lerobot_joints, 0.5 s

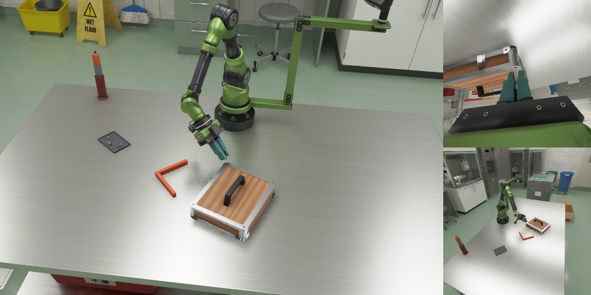R joints 21 18 -8 131 46 62 -155, 338 -12 89, 31 60 -74, -88 48 2, 8. Camera 1494 81 1092, -76 -7 -64, -11 99 3
{"j1.pos": 20.7, "j2.pos": 18.3, "j3.pos": -7.6, "j4.pos": 131.0, "j5.pos": 45.7, "j6.pos": 61.7, "j7.pos": -154.6, "grip.pos": 9}

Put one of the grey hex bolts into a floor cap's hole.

{"j1.pos": 20.7, "j2.pos": 19.0, "j3.pos": -7.4, "j4.pos": 131.1, "j5.pos": 47.0, "j6.pos": 61.0, "j7.pos": -155.7, "grip.pos": 0}
